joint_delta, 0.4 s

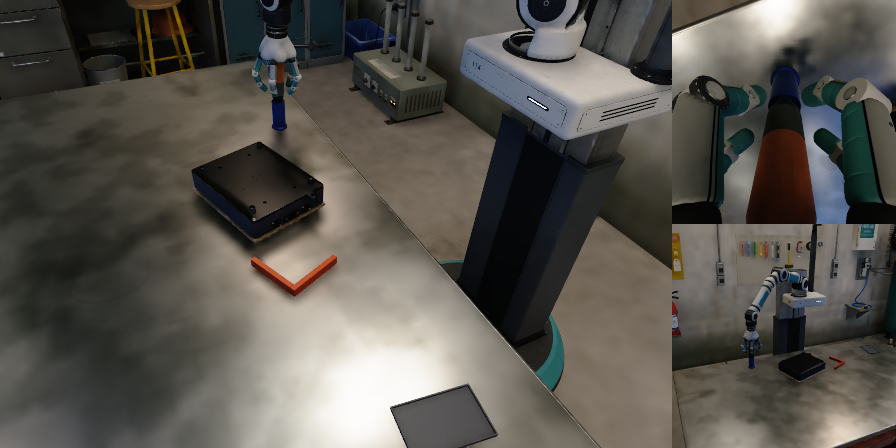R joints 57 64 66 1 48 -77, 433 -564 133, 2 -2 -100, 94 34 2, 62, tips 0 -39 147, 37 -12 147, 23 31 147, -23 32 146, -37 -12 146. Torso joints 791. Base. Camera 874 729 773, -34 -68 -65, -90 43 2

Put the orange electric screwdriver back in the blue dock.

R500466514500520501500t500500500i501500500m500500500r500500500l500500500 B500500500
